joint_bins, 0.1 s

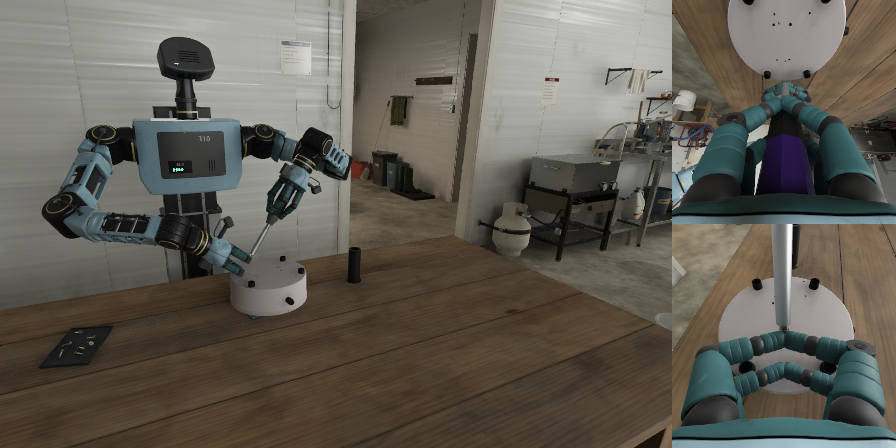R joints 53 24 -67 84 -78 58 -152, 462 77 889, -15 80 -58, 98 18 0, 0, tips 19 -5 109, 19 5 108, -19 5 109, -19 -5 109. L joints 50 62 -37 116 -79 82 55, 444 164 1025, 10 -59 -80, 99 16 1, 0, tips 21 3 130, 19 -8 132, -19 -4 130, -19 8 131. Torso joints 684. Base. Camera 1442 -149 1320, -85 42 -30, 44 90 2

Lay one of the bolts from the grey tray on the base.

128 128 128 128 128 128 128 0 128 124 130 128 133 130 128 134 131 128 122 131 128 128 128 128 128 128 128 0 128 128 128 128 128 128 128 128 128 128 128 128 128 128 128 128
